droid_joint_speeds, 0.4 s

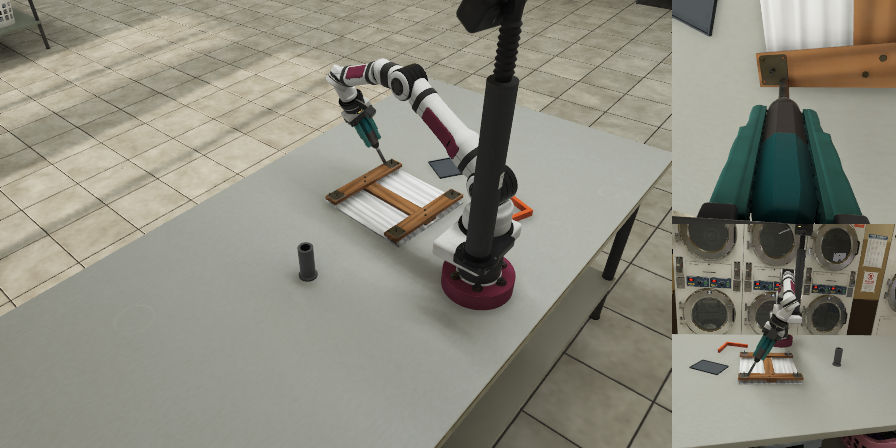R joints 11 56 56 -51 86 -10, 497 -202 132, -12 -40 -91, 27 87 -42, 27. Camera -442 906 975, 55 -55 -62, -73 -68 -5

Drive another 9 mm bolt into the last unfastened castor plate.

[-0.02, -0.13, 0.11, 0.08, -0.01, -0.10, 1.00]
